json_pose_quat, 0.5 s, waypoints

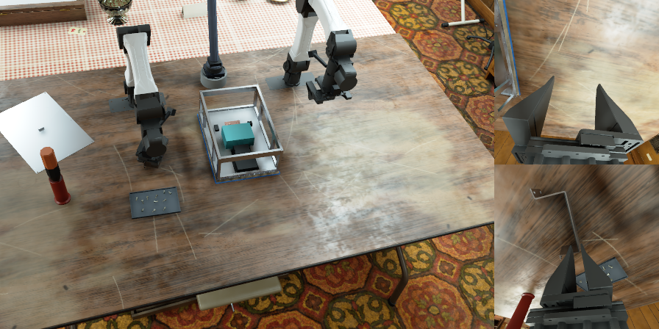R 359 -276 815, 0 0 -100, 49 87 0, 15. L 292 298 902, 0 -1 -100, -1 100 -1, 75. Camera 1401 -410 2071, -58 25 -78, 29 95 9
{"right": {"position": [0.359, -0.276, 0.815], "rotation": [0.000, 0.254, 0.967, 0.001], "gripper": 0.015}, "left": {"position": [0.292, 0.298, 0.902], "rotation": [0.002, -0.004, 1.000, -0.003], "gripper": 0.075}}

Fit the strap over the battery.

{"right": {"position": [0.355, -0.274, 0.792], "rotation": [0.000, 0.253, 0.967, -0.001], "gripper": 0.014}, "left": {"position": [0.292, 0.297, 0.902]}}
